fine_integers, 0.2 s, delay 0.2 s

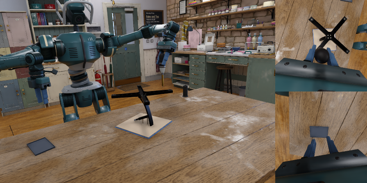R 420 -307 241, 0 0 -100, 87 49 0, 36. L 580 311 369, 3 -45 -89, -100 -8 0, 34. Base. Camera 1445 -339 515, -84 47 -27, 50 86 -6
41978,-30675,24079,15929,27078,-37,3645,57950,31126,36915,20431,-18895,4830,3420,0,0,0

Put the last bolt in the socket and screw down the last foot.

41955,-30661,24062,15934,27093,-26,3645,59834,34968,35832,22009,-17390,5160,0,1,22,1
